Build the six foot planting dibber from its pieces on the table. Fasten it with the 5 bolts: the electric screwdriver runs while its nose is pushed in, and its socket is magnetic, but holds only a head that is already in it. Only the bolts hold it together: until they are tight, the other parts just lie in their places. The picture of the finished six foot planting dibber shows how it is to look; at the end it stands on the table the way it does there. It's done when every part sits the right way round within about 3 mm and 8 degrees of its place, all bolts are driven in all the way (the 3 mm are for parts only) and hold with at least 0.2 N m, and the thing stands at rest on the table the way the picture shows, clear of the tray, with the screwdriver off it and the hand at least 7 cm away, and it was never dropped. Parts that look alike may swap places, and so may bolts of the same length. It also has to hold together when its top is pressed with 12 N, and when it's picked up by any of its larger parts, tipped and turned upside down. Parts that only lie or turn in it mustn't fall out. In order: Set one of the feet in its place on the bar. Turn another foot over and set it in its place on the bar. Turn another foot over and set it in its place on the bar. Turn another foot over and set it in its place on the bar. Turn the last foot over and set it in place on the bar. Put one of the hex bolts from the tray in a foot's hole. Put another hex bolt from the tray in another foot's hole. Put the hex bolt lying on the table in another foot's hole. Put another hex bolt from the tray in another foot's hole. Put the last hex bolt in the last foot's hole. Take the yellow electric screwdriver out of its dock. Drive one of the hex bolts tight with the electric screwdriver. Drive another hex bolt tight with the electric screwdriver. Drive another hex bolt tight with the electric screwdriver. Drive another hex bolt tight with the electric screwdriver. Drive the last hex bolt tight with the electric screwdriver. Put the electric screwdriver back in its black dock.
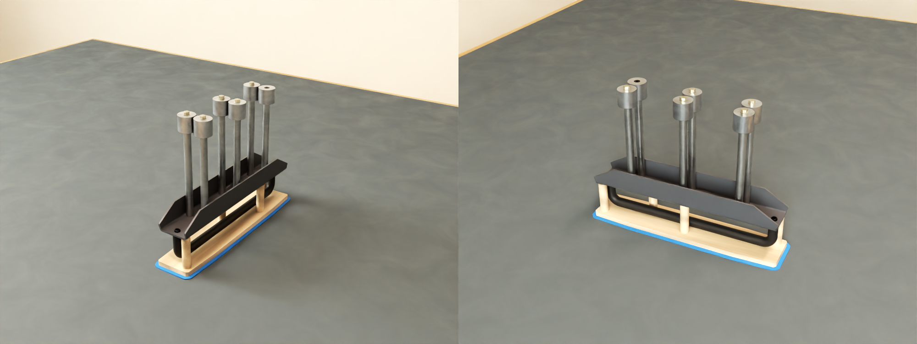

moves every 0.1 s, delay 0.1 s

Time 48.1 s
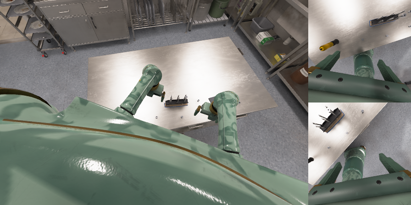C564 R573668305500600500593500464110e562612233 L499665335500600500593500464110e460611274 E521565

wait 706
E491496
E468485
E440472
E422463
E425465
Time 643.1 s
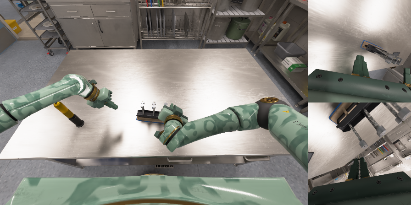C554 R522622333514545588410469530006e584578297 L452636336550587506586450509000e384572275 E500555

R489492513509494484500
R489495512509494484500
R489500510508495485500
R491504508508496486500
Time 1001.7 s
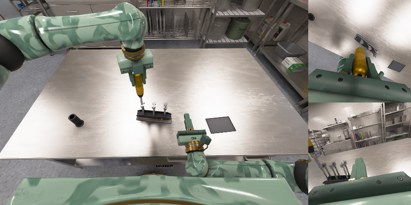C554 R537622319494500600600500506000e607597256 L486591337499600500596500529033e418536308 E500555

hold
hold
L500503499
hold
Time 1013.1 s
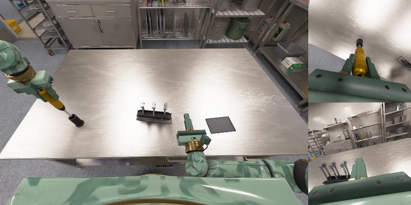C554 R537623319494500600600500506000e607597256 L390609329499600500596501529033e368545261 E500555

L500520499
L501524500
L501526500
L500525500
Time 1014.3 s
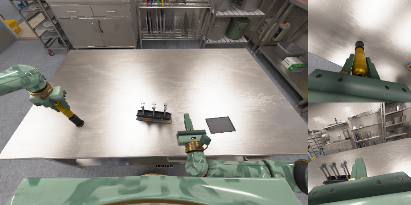C554 R537623319494500600600500506000e607597256 L391630329499600500596501529033e370552264 E500555

hold
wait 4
L500500500501499500523
hold
hold
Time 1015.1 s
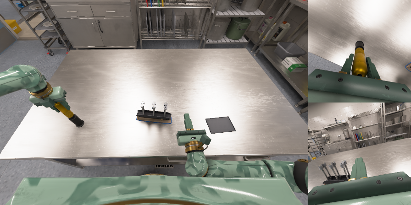C554 R537623319494500600600500506000e607597256 L390630329499600500595501530057e370552264 E500555

hold
hold
L500497500
L501494500
L500487500
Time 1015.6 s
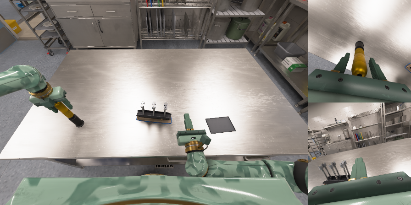C554 R537623319494500600600500506000e607597256 L390629330499600501595501530056e370552263 E500555

L500480499
L499471499
L499466500
L500463500
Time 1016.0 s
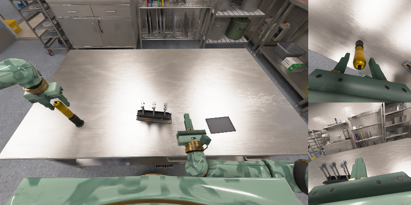C554 R537623319494500600600500506000e607597256 L390620329499600501595501530056e368548261 E500555

L502464499
L501471498
L501480499
L501490500
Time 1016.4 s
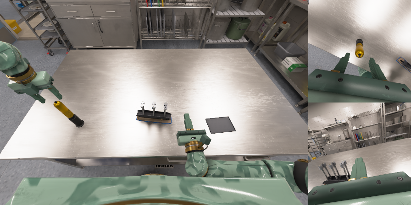C554 R537623319494500600600500506000e607597256 L390606329499600501595501530056e367544260 E500555

hold
hold
hold
hold
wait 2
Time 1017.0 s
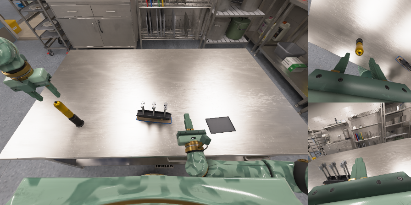C554 R537623319494500600600500506000e607597256 L391605329499600501595501530056e367544260 E500555

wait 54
R500500500500500500514
R503498499500500500509
R508495499500500500514
R517489497
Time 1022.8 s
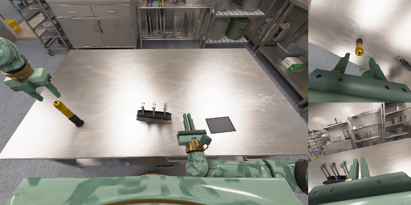C554 R539621319494500600600500506027e609597255 L391605329499600501595501530056e367544260 E500555

R525484496500500500536
R529481495
R529481495500500500508
R524485495 L500499500
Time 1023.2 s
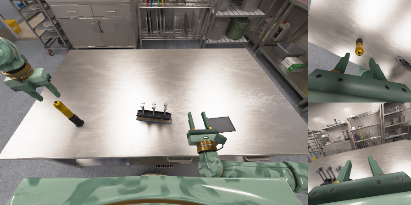C554 R550614317494501600600500506056e619588252 L391605329499600501595501530056e367544260 E500555

R517489495e514484496
R510494497
hold
hold
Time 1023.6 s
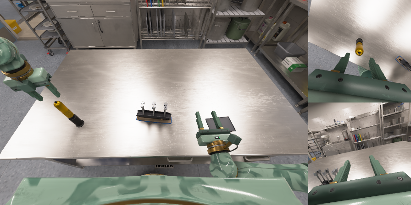C554 R554612316494500600600500506056e623583251 L391605329499600501595501530056e367544260 E500555

hold
hold
hold
hold
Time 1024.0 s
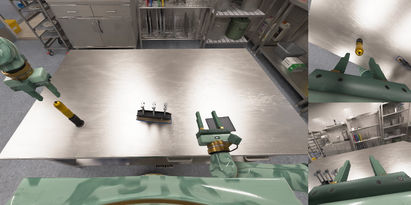C554 R554612316494500600600500506056e623583251 L391605329499600501595501530056e367544260 E500555

hold
hold
hold
hold
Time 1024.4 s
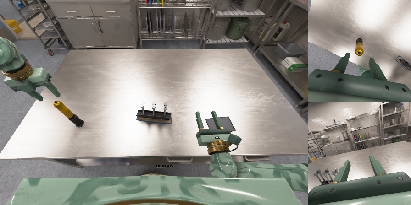C554 R554612316494500600600500506056e623583251 L391605329499600501595501530056e367544260 E500555

done
